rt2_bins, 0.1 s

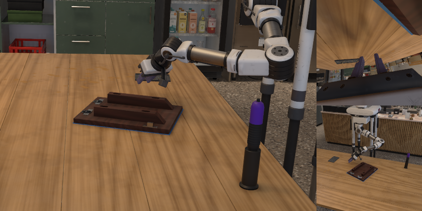R 655 -2 68, 32 -67 -67, 90 43 0, 30. Base. Camera 886 1872 591, -14 -94 -31, -99 14 5

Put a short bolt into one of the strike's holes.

0 128 117 127 126 127 116 186 128 128 128
